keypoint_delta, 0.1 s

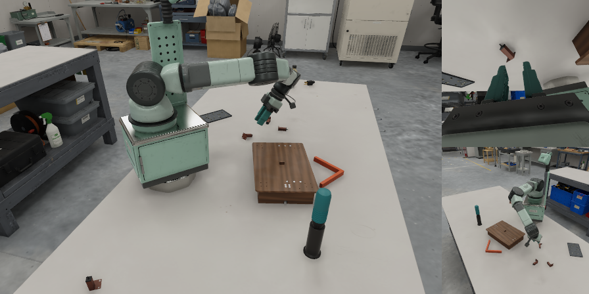R 161 601 1209, -53 84 -9, 17 0 -99, 28. Camera 697, -1 52 85, 100 2 0

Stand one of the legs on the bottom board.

R493510548489493450518493460
